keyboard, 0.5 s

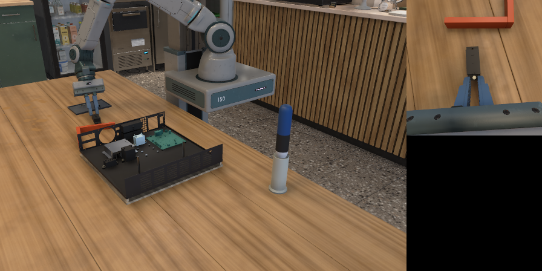R -412 523 1288, 21 88 -42, -90 1 -44, 12. Base. Camera 1304, 0 43 90, 100 0 0

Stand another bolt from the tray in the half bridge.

> a9 r20 w14 i5 e15 j2
